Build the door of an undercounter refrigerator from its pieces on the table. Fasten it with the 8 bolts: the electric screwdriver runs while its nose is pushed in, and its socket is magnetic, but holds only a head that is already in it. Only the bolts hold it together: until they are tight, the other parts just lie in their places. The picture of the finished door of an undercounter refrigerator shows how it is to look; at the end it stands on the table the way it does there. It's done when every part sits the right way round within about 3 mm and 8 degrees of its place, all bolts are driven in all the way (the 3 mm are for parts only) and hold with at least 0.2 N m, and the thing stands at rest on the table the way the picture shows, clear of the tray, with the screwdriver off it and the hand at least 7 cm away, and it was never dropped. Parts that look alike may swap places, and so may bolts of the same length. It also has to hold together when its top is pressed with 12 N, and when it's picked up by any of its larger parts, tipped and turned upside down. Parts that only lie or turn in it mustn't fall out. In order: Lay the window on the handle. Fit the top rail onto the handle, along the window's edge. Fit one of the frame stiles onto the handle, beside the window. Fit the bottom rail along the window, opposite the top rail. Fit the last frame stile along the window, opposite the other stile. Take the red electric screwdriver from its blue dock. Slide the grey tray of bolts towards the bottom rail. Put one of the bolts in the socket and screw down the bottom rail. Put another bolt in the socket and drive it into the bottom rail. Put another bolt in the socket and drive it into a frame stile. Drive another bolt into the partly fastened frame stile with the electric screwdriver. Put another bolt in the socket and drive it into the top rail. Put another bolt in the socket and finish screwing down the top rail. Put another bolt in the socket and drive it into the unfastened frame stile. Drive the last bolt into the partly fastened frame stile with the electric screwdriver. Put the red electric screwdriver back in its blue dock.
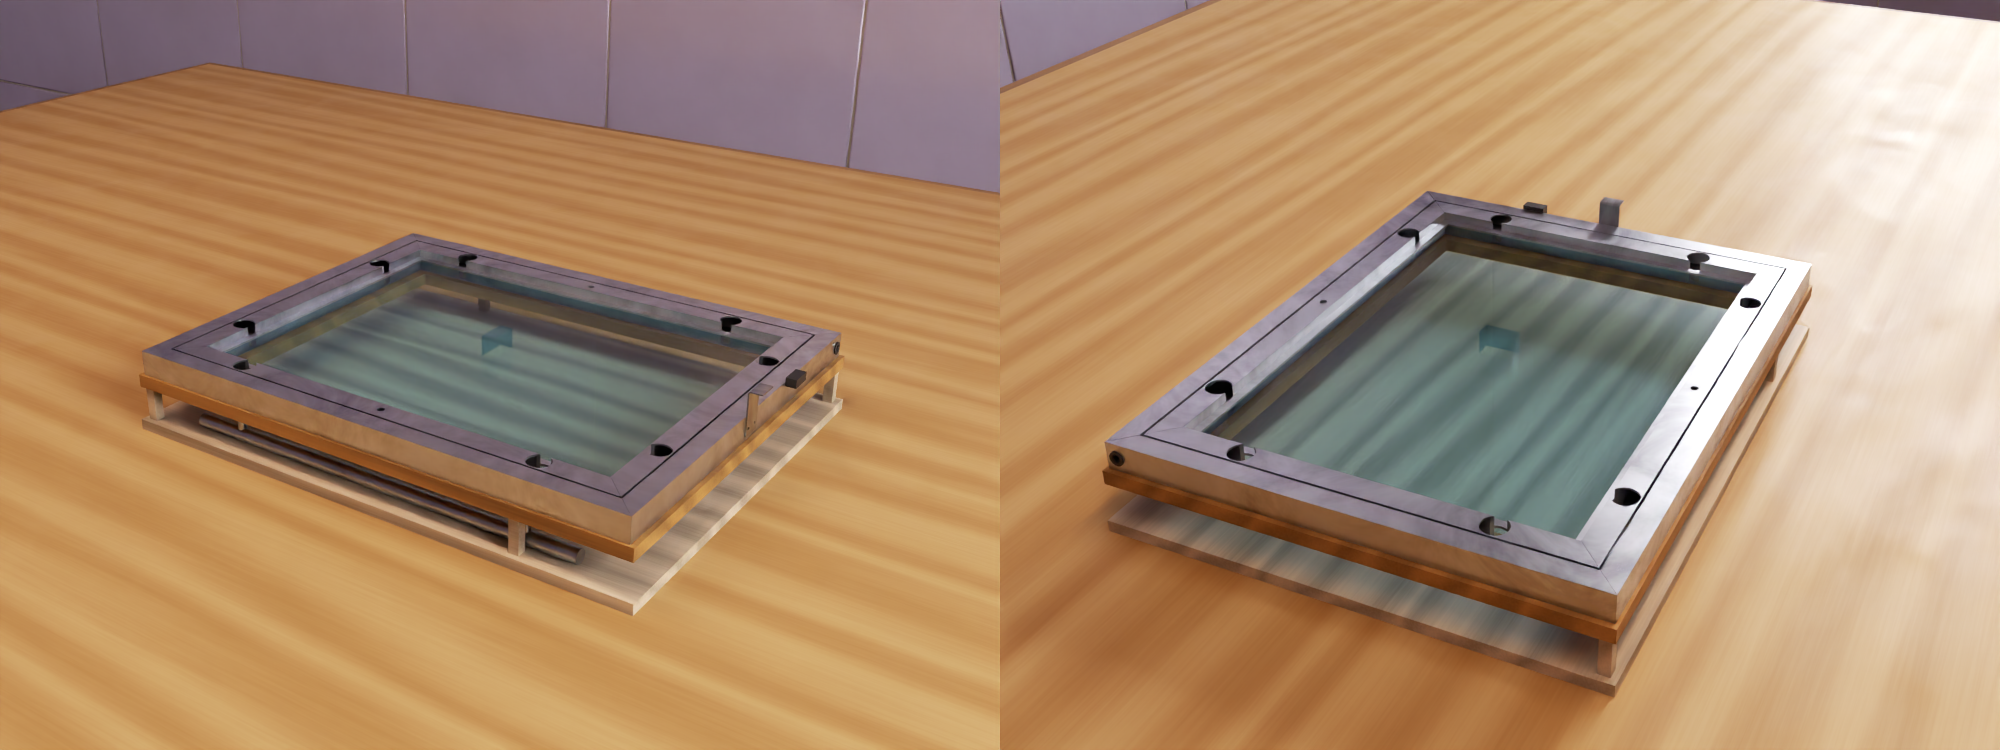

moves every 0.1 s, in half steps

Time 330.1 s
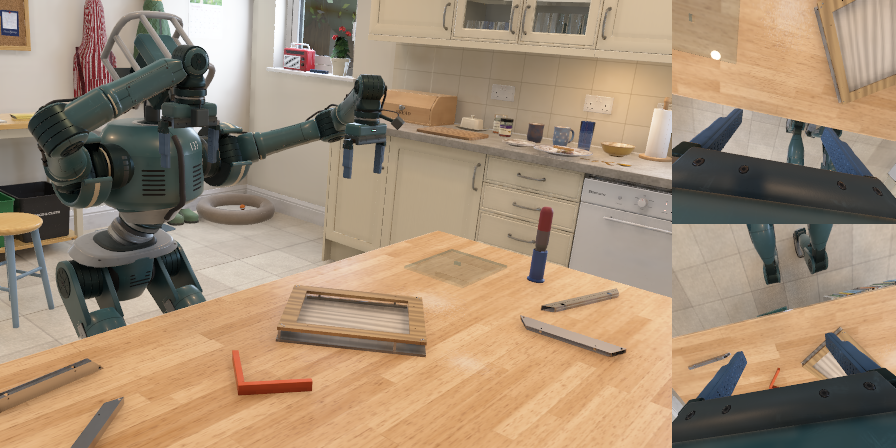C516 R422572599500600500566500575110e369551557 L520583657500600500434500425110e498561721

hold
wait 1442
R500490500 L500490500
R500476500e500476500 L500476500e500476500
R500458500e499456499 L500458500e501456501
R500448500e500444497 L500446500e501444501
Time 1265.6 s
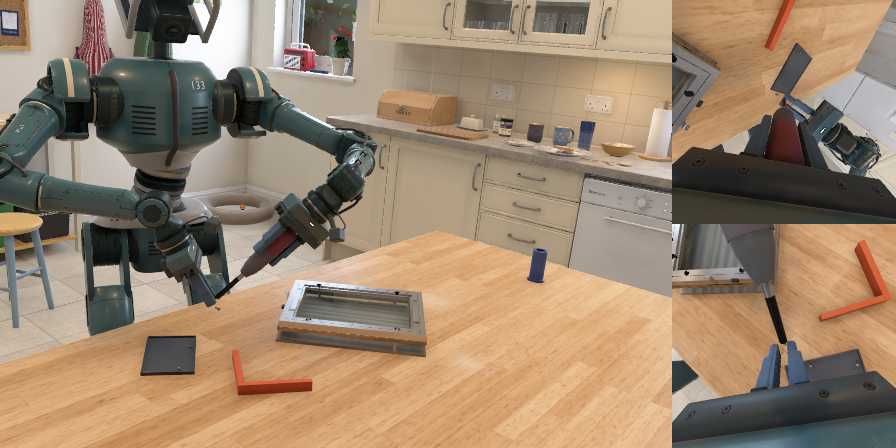C516 R444631553550586507515499401016e342573545 L468607555430571489439433457035e513565636

hold
R499500499
hold
hold
hold
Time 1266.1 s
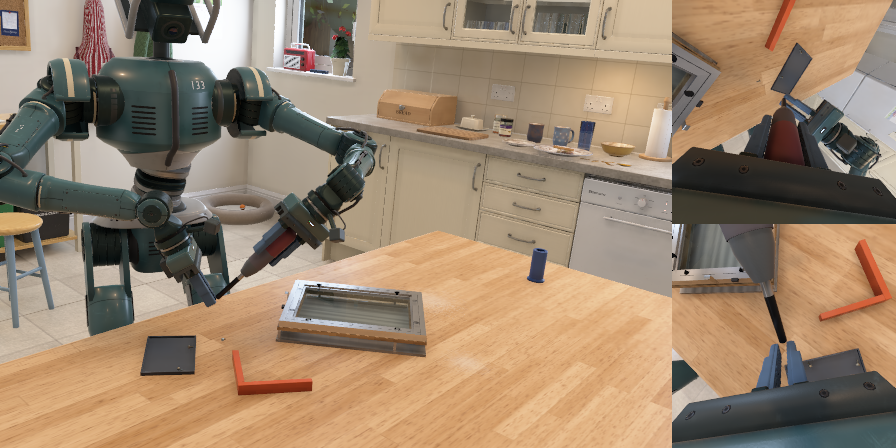C516 R444631553550587507515500401010e342573545 L468607555430571489439433457035e513565636

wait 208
R497502500 L504496502
R489510499500502500500 L511488501e504488502
R487514498501510501500 L526482509502500496500
R495510497505520503500 L545480521502500485500
R503506500507526505500 L563482535503502476500
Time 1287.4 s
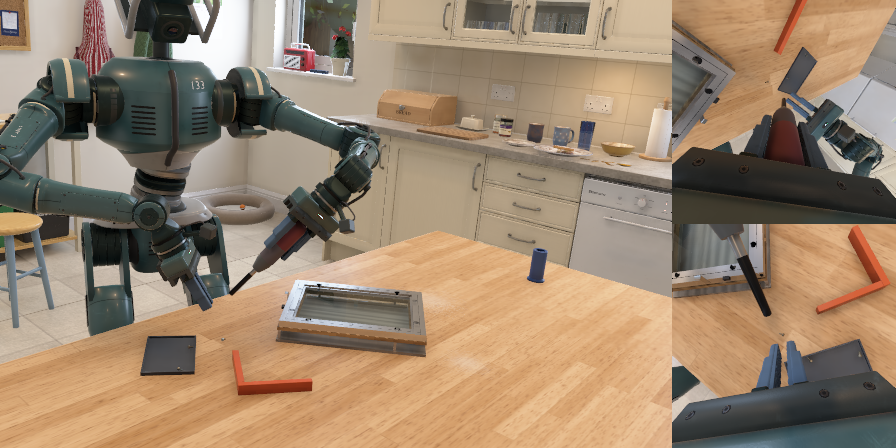C516 R442633552549587504505502400010e341574546 L475604558436576490434439456035e515561638

R504504502508532506500 L572484545503504468500
R506504500508536506500 L575486548504504465500
R507502502508536506500 L576484550504504465500e522460540
R507502502508536506500 L576482550505502463500
R507504502508536506500 L575482548505502463500
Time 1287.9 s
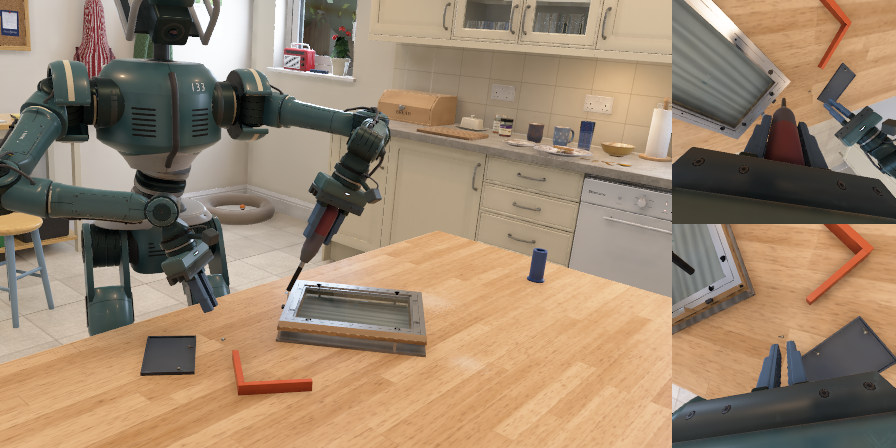C516 R444634552544590496473509404010e344578547 L495600571463593494417464456035e521552648

R507504502508536506500 L574482544505504463500
R504504502508536506500 L578486543505504463500
R504504502510536505500e521504506 L576484540504504465500
R504504502508536506500 L567480539505504469500
R505504503508536506500 L552482531504502475500
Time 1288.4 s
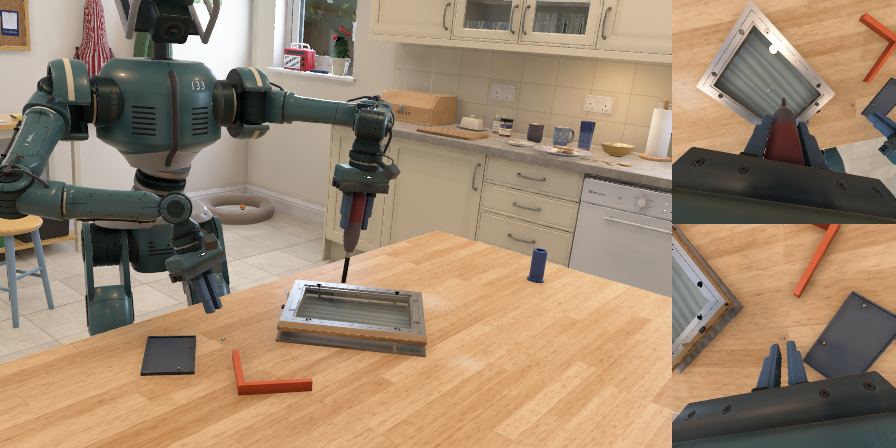C516 R445635553537593490443514419010e350580548 L514596582493600499409493459035e523546657

R507504502508536506500 L534490520502500485500
R507504502508536506500 L519494512501500492500
R504504502508536506500
R503504503510536505500
R504504502510536505500
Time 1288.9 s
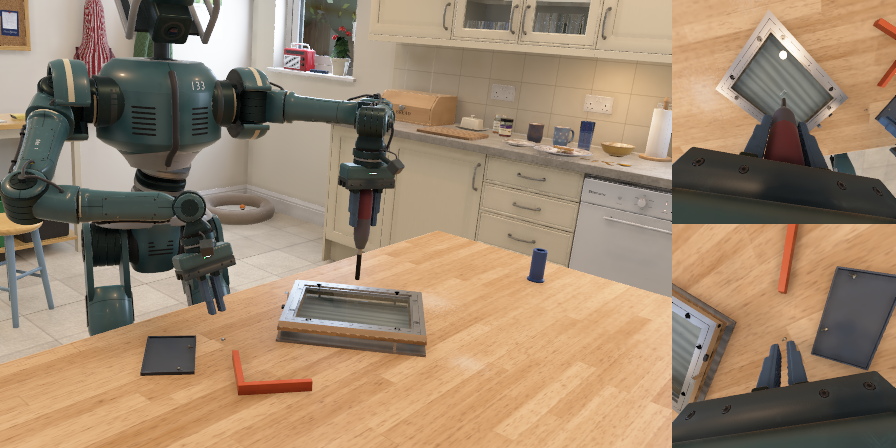C516 R446637553528595487419516444010e356583550 L518595584499600499409499459035e524545659

R504502502508536506500
R505502503509536508500
R504504504509536508500
R505504506508536506500 L500498500501500499500
R504502504508536506500
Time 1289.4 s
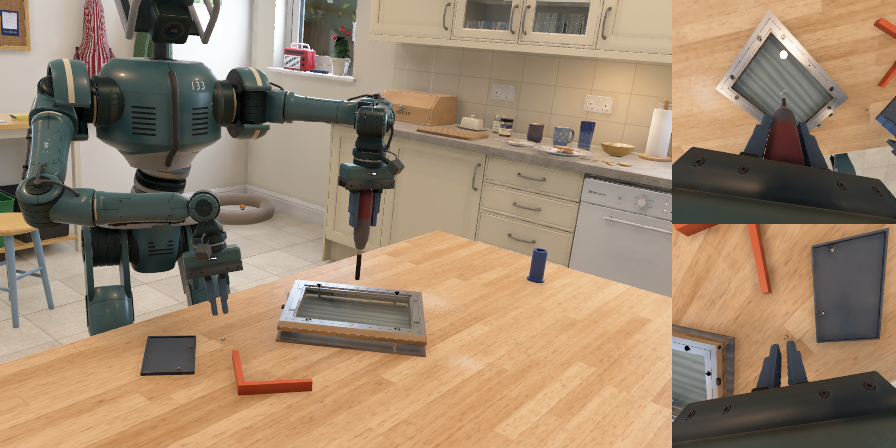C516 R448638554518598488404514475010e363585553 L518595584499600500409499459035e524545659

R504502504508536506500
R504502504508536506500
R505504503508536506500
R505504503508536506500
R504504504508536506500
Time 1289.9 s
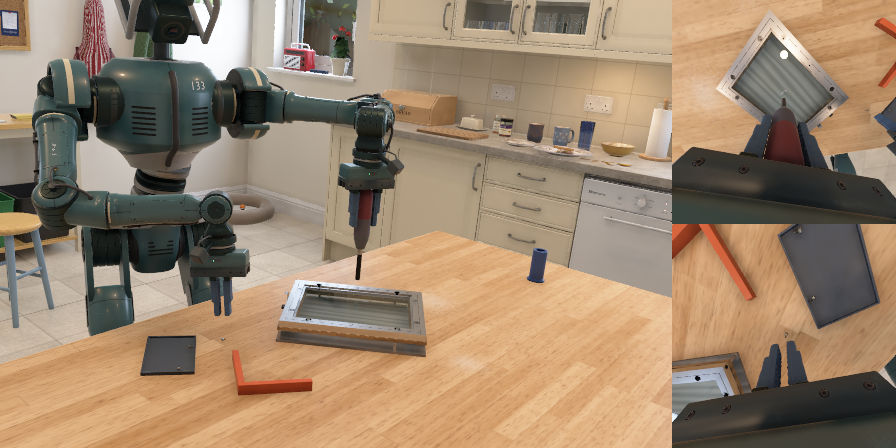C516 R449638555509599491401509509010e369586556 L518595584499600500409499459035e524545659

R505502506510536505500
R502504506510536505500
R504504507508534506500
R505506506508534506500
R507512505507530505500
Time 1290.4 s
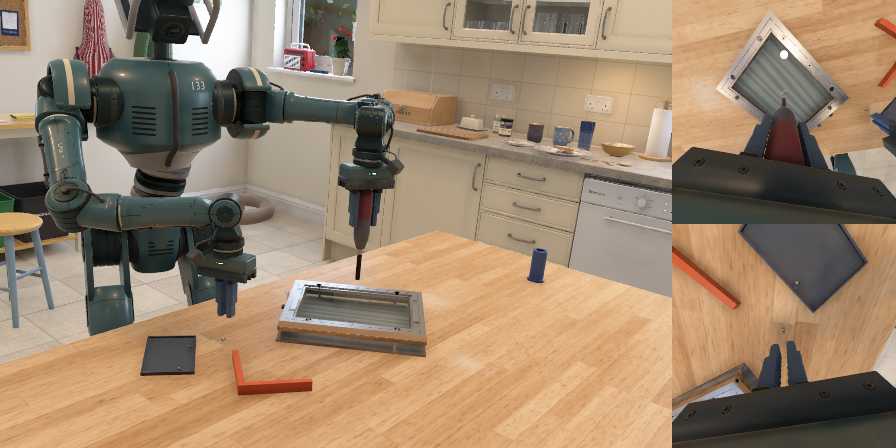C516 R450640557502600498409502540010e374588559 L518595584499600500409499459035e524545659

R503528503505524503500
R501534501503514503500
R499532501
R500520500
hold
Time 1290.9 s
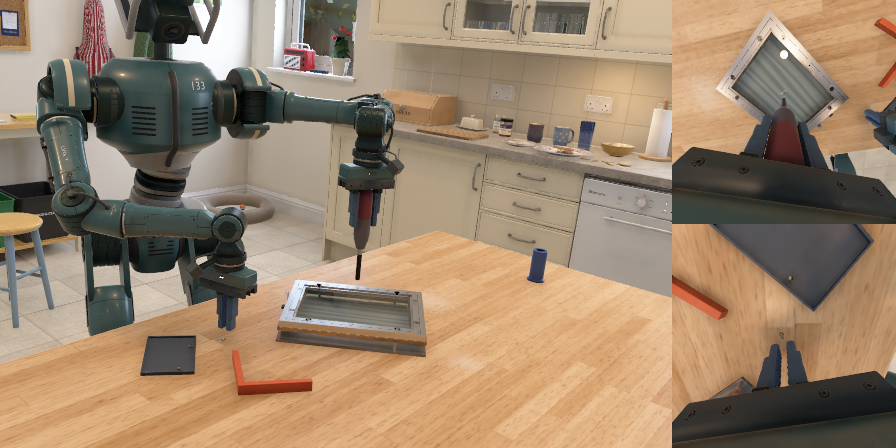C516 R451647557500600500412500548010e376590562 L518595584499600500409499459035e524545659

R500502500
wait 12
R500500500500500500503
R500502500500500500503
R500504500501500499503
R501506501501500499495
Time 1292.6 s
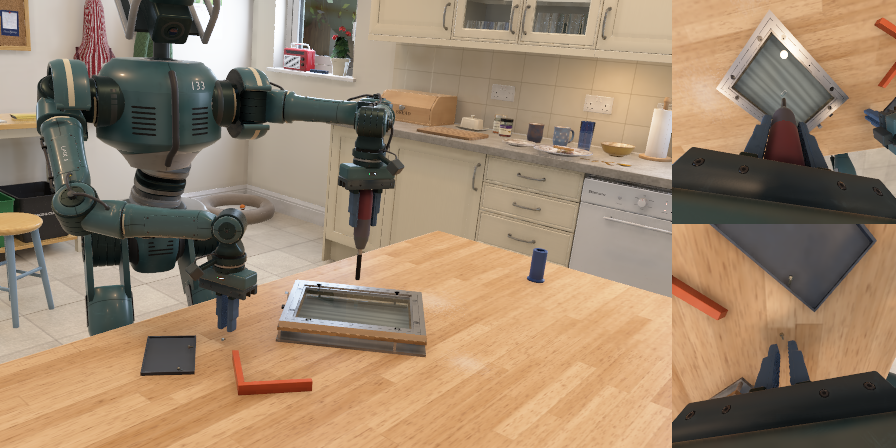C516 R451647557500600500412500548013e376590562 L518595584499600500409499459035e524545659

R501508501
R503510503
R500512503
R500512503
R500512500
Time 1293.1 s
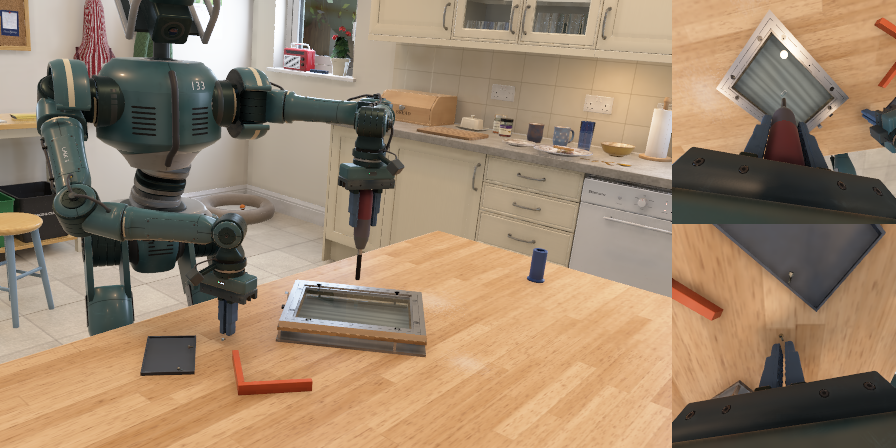C516 R451650558500600500412500548006e376591563 L518595584499600500409499459035e524545659

R500510497
R499510496
R497508497
R499506499
R499504499
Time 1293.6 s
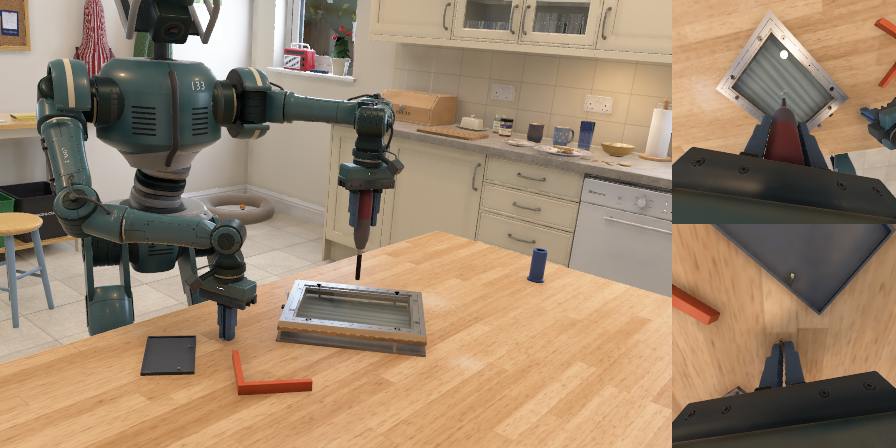C516 R451652557500600500412500548006e376592563 L518595584499600500409499459035e524545659

R500504500
hold
R500500500
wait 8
R500500500500500500494
hold
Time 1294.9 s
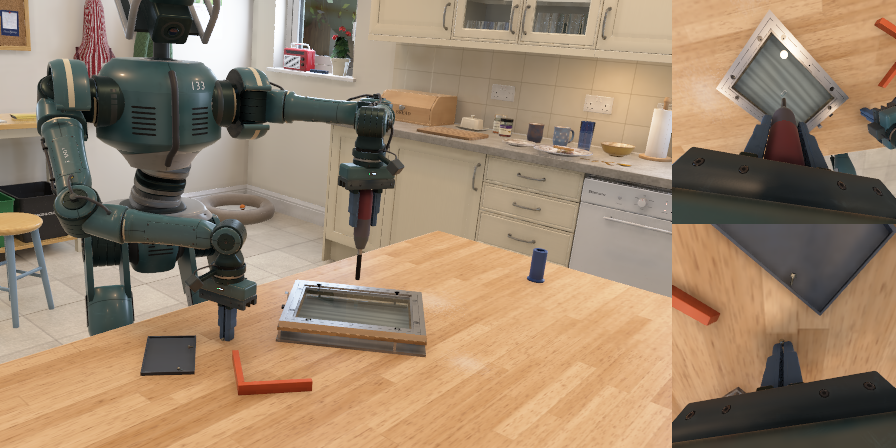C516 R451653557500600500412500548003e376592563 L518595584499600500409499459035e524545659

hold
hold
hold
hold
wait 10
R500498500
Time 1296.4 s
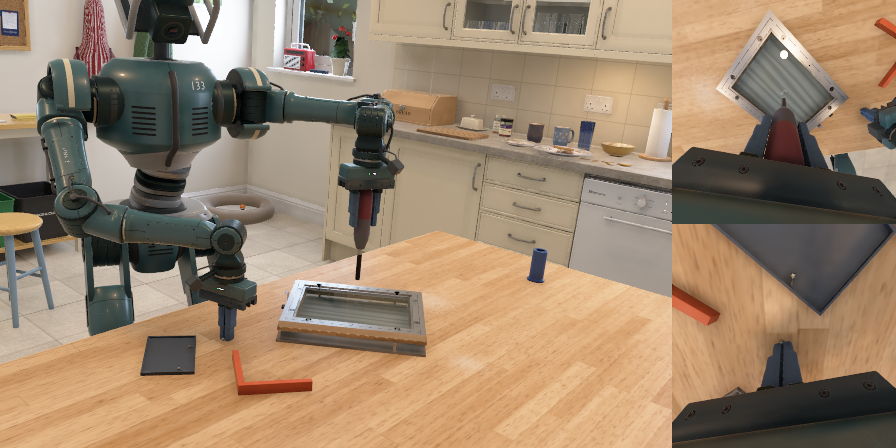C516 R451653557500600500412500548002e376592563 L518595584499600500409499459035e524545659

R500490500
R499478499500498500500
R497466497499490499500
R497462497496480496500
R497472497493472495500
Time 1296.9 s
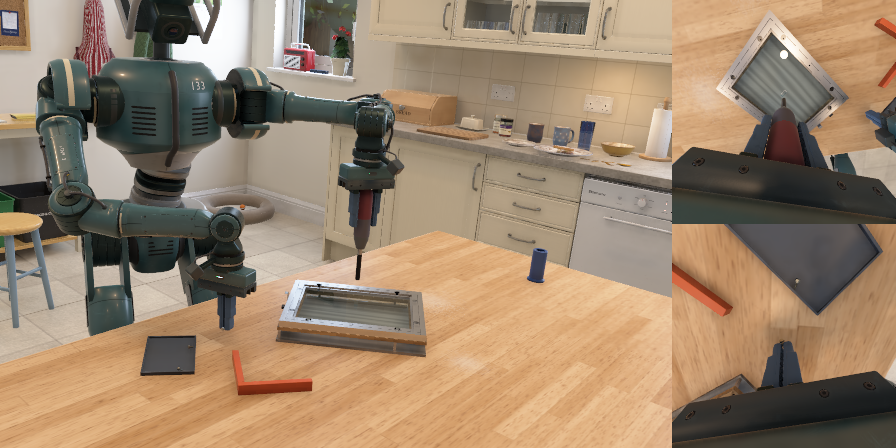C516 R450646556502600498408503539002e374590561 L518595584499600500409499459035e524545659

R496484496493468495500
R496490496492466494500
R496492496492464494500
R496492496492464494500
R495492497492464494500
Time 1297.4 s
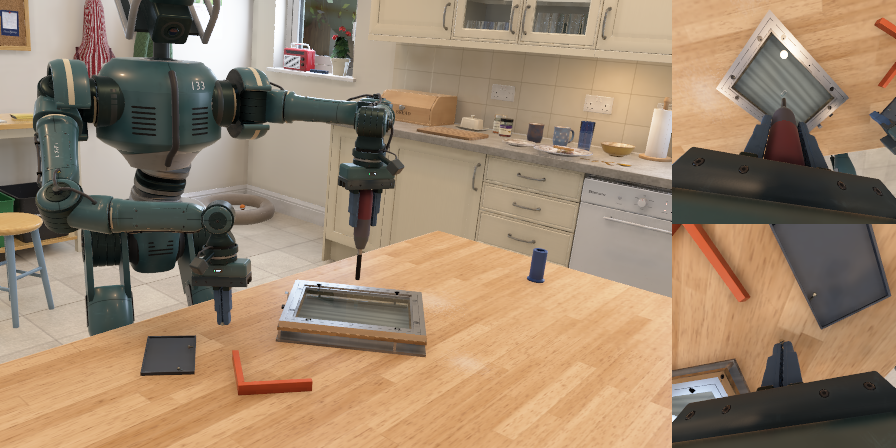C516 R449643555509599492401510508002e370588557 L518595584499600500409499459035e524545659

R496492496492466494500
R496494496492466494500
R497492497492464494500
R496492498492464494500
R496492498492466494500
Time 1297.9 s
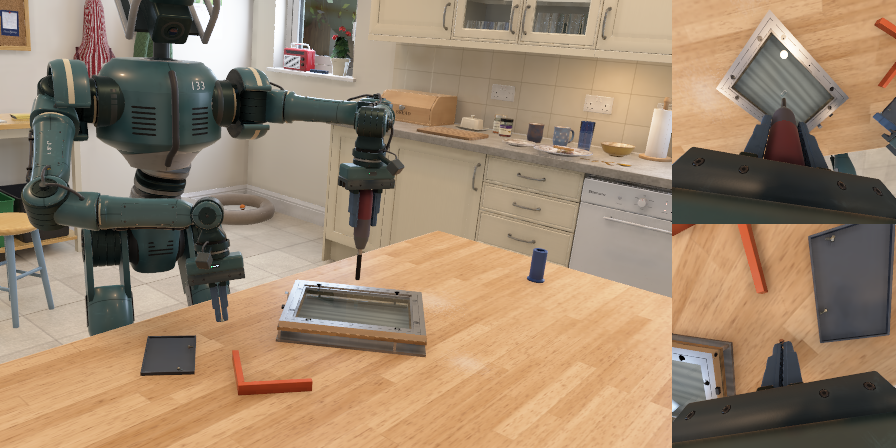C516 R448641554518598489404514475002e364586554 L518595584499600500409499459035e524545659

R495492497491466492500
R497490497491464492500
R496492496492464494500
R497492497492466494500
R496492498492466494500 L499498499
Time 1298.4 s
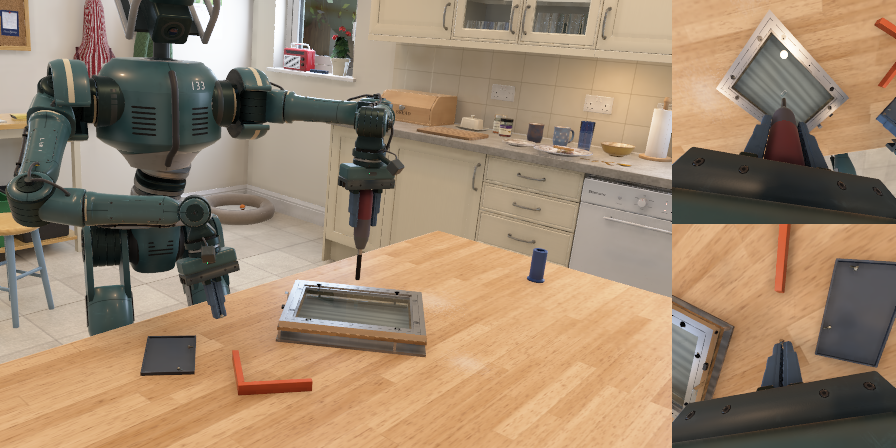C516 R448639554527595488418517445002e358584551 L518595584499600500409499459035e524545659

R496490498490464495500 L493498495500500503500
R496490498492464494500 L484498491499498508500
R497492497492466494500 L469500480499498517500
R496492498492466494500 L458504471497496524500
R496492498492464494500 L446506463497496530500
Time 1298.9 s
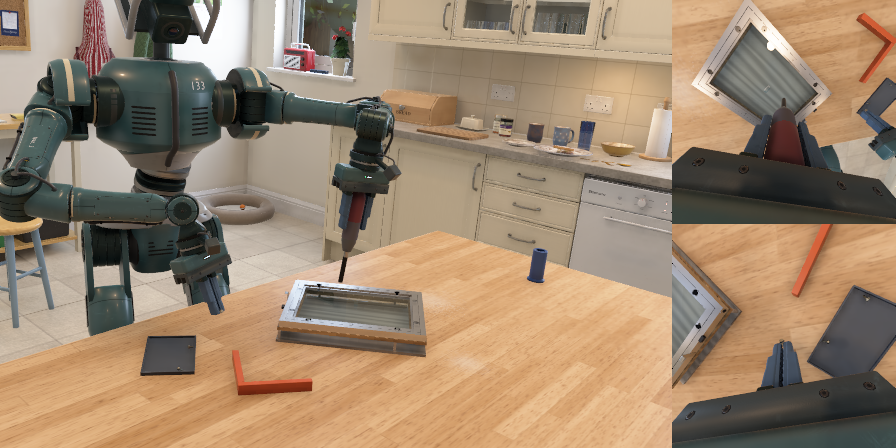C516 R447637553536593491441515420002e353581549 L511596579485599498411486457035e523546655

R496492498492464494500 L437506459497496532500
R494492500491466492500 L432506456496496535500
R494492500491466492500 L433504455496494535500
R494492500492464494500 L435504456496494535500e488518468
R496490498492464494500 L435502456495494537500
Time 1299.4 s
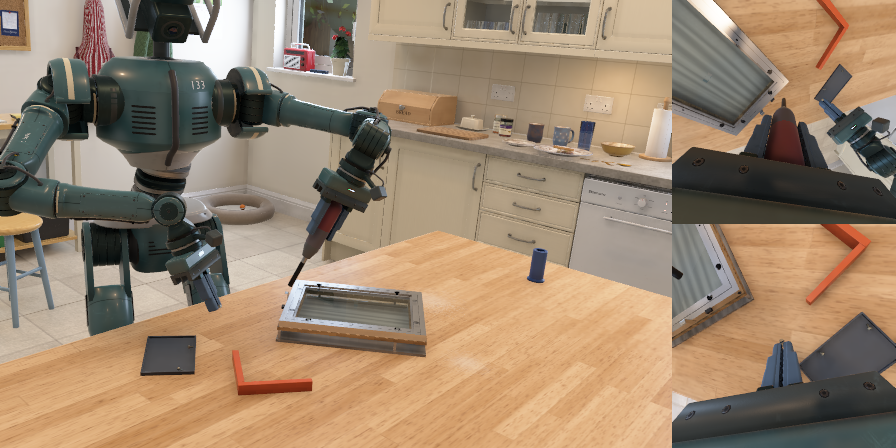C516 R445634553543590496471510405002e347578548 L493598567455589495422458454035e520552646

R496490498492466494500 L435502456495494537500
R496492498492466494500 L435504456496496535500
R496492498492464494500 L440504460497496532500
R494492500492466494500 L447506464497496527500
R494492500492468494500 L453514475497496518500
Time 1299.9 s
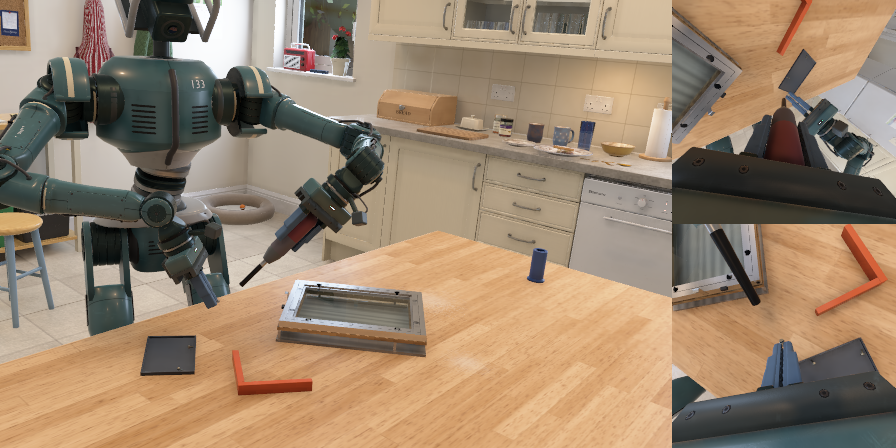C516 R444632553549587504502503400002e343575546 L477600557432573490439436453035e516560638

R496494501493474495500 L460520485498498510500
R497496500496482498500 L472520493e496510493
R499496501497488500500 L482516497
R499498501499494499500 L492506499
R500498500
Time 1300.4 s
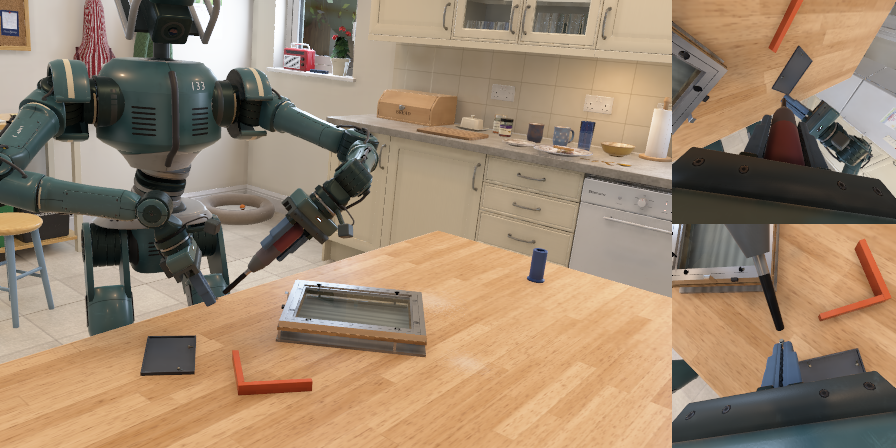C516 R444631553549587507515500401002e342574546 L471604555430571489441435453035e514563636

hold
hold
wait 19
L500500500
L496502501
L490504501
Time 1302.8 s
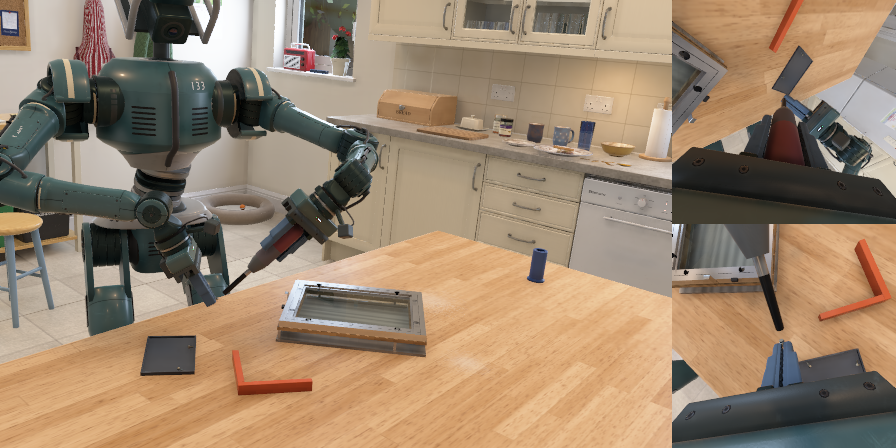C516 R444631552550587507515500401002e342574546 L471605555430571489441435452035e514563636

L489506502
L489508502500500503500
R500498500 L492506499
L493502498
L496500498
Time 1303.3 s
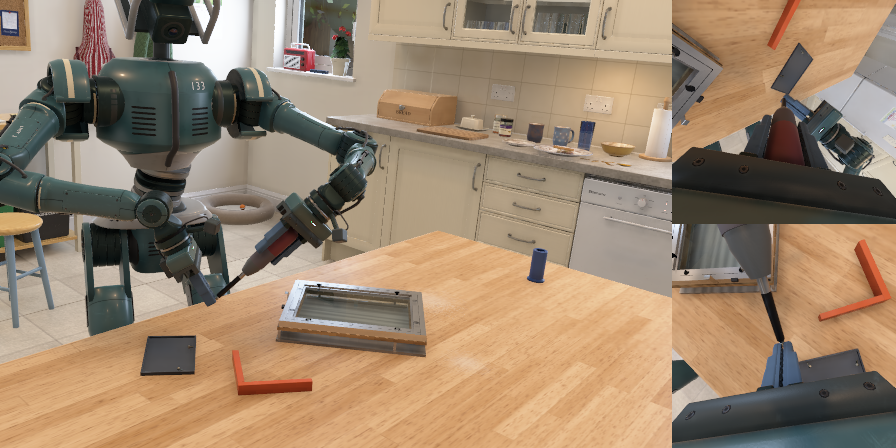C516 R444631552550587507515500401002e342574546 L468606555430570489442434453035e514564636

hold
L497500500
L497500500
hold
L499500501
hold
L499500501
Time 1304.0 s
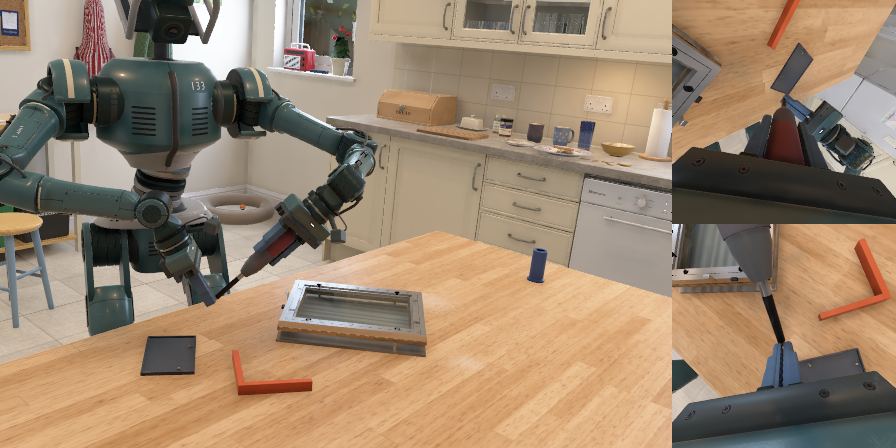C516 R443631552549587507515500401002e342574546 L468607555430570489442434453035e514565636

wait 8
L497500500500502500500
L497500500497504500500
L499502501493508498500
L499502501486514499500
L500502500480520496500
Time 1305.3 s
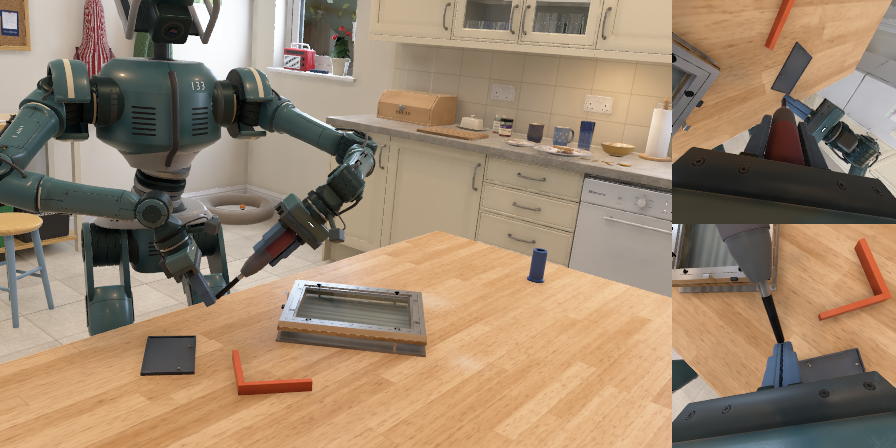C516 R443631552549587507515500401002e342574546 L468607556430570489438432460035e513565636

L499500499476524497500
L499500499475526496500
L499500499473528497500
L499500499473528497500
L497500500473528497500e500500500
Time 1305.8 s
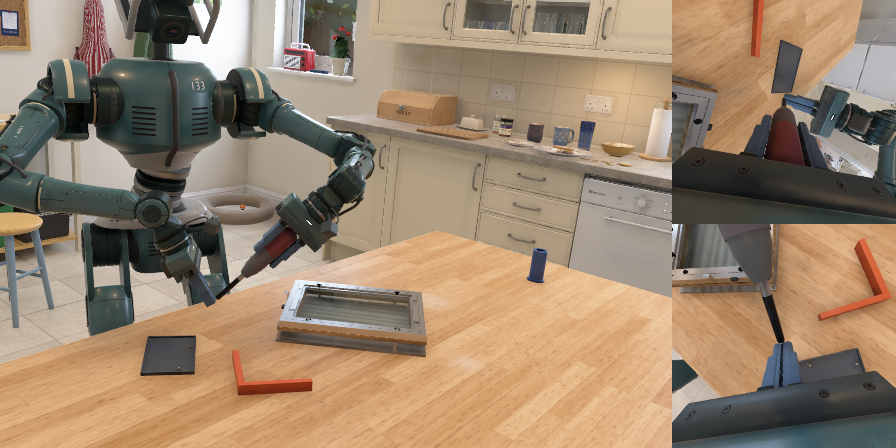C516 R443631552549587507515500401002e342574546 L468607555430570490430429491035e513567636

L497498500472526495500
L497498500472526495500
L497498500473528497500
L497500500473528497500
L499500501473528497500
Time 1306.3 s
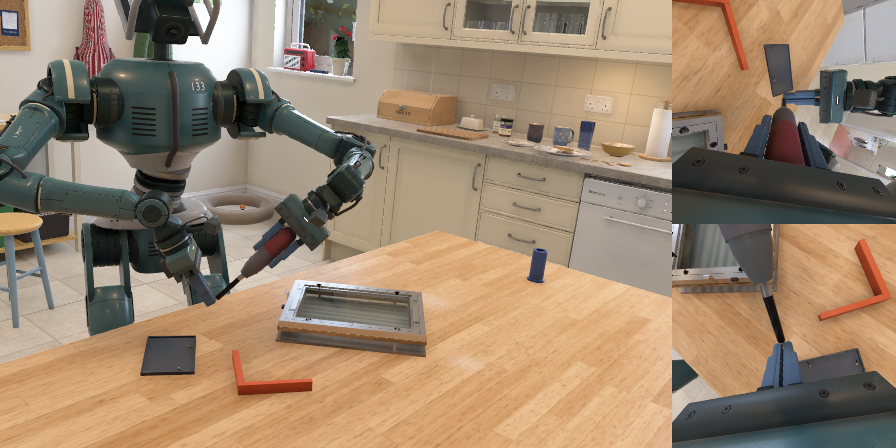C516 R443631552549587507515500401002e342574546 L467607555430571490430434526035e513567636

L499500501473526497500
L499500501475526496500
L499500501475528496500
L500500500475528496500
L500500500478524496500
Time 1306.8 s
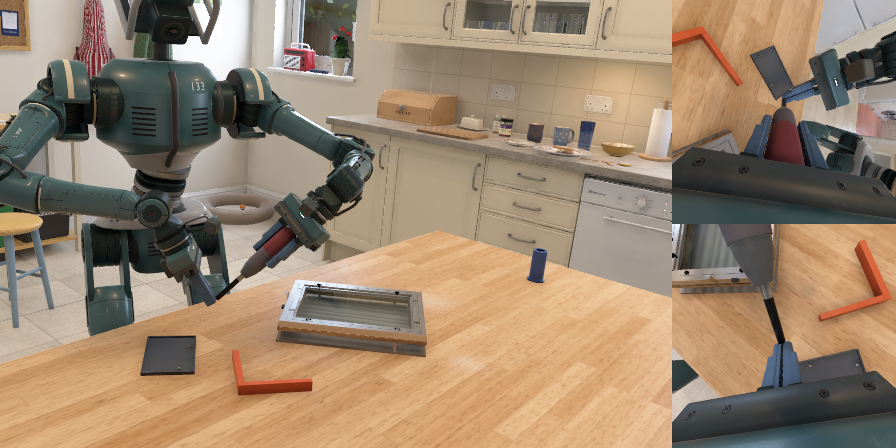C516 R444631553550587507515500401002e342574546 L467607555430571490438446556035e512569636

L500500500482520497500
L499500501487514498500
L499498501493508498500
hold
L501498501
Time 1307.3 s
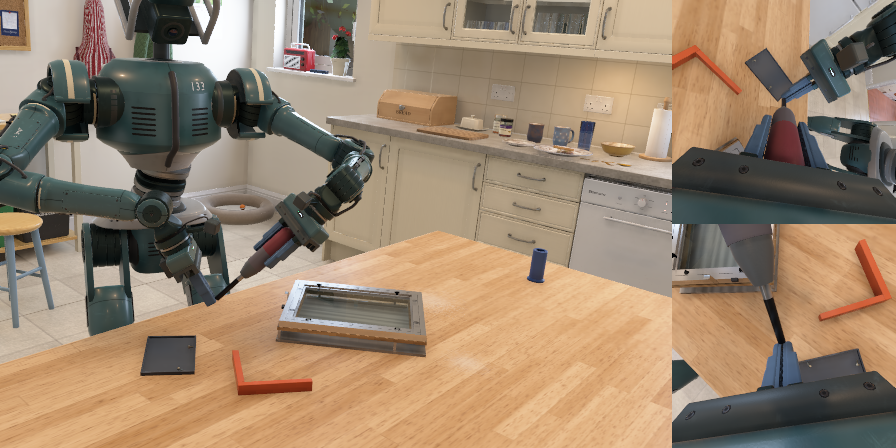C516 R444631553549587507515500401002e342574546 L467607555430571490444454568035e512570636

hold
hold
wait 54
R500502500500500500514
R500502500500500500508
hold
